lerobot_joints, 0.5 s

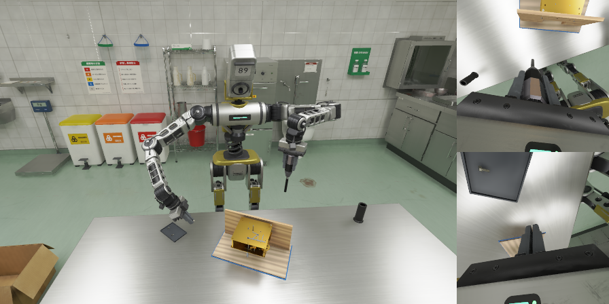R joints 39 58 -62 81 102 -62 108, 419 -278 832, -1 54 -84, -98 18 13, 3. L joints 108 46 -98 105 104 -90 23, 430 178 1113, 0 -4 -100, -58 -81 3, 33. Torso joints 490. Base. Camera 1336 -185 1650, -89 9 -44, 10 99 0
{"right_j1.pos": 39.0, "right_j2.pos": 58.5, "right_j3.pos": -62.5, "right_j4.pos": 81.3, "right_j5.pos": 102.3, "right_j6.pos": -62.3, "right_j7.pos": 108.3, "right_grip.pos": 2, "left_j1.pos": 107.5, "left_j2.pos": 45.7, "left_j3.pos": -97.7, "left_j4.pos": 104.7, "left_j5.pos": 104.3, "left_j6.pos": -89.8, "left_j7.pos": 22.6, "left_grip.pos": 30, "t1.pos": 490.1, "forward.pos": 0.0, "left.pos": 0.0, "turn_left.pos": 0.0}

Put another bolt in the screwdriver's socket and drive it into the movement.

{"right_j1.pos": 29.9, "right_j2.pos": 48.1, "right_j3.pos": -51.7, "right_j4.pos": 72.9, "right_j5.pos": 125.0, "right_j6.pos": -65.6, "right_j7.pos": 80.2, "right_grip.pos": 5, "left_j1.pos": 106.8, "left_j2.pos": 28.4, "left_j3.pos": -96.6, "left_j4.pos": 99.3, "left_j5.pos": 106.5, "left_j6.pos": -84.8, "left_j7.pos": 47.2, "left_grip.pos": 21, "t1.pos": 489.9, "forward.pos": 0.0, "left.pos": 0.0, "turn_left.pos": 0.0}
